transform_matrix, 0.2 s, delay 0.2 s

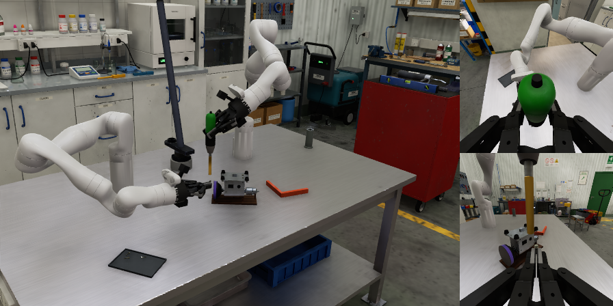R 452 -201 137, 0 100 -9, 100 0 0, 2. L 445 -173 338, -22 -79 -57, -97 26 1, 34. Camera 1560 -1043 804, -71 61 -36, 64 77 4
right matrix: 0.004 1.000 -0.002 0.452 0.091 0.002 0.996 -0.201 0.996 -0.004 -0.091 0.137; gripper: 0.002
left matrix: -0.135 -0.966 -0.219 0.445 -0.550 0.257 -0.794 -0.173 0.824 0.013 -0.567 0.338; gripper: 0.034

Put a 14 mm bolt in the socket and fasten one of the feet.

right matrix: 0.004 1.000 -0.001 0.452 0.090 0.001 0.996 -0.201 0.996 -0.004 -0.090 0.137; gripper: 0.000
left matrix: -0.133 -0.969 -0.209 0.448 -0.544 0.248 -0.802 -0.176 0.829 0.007 -0.560 0.328; gripper: 0.000
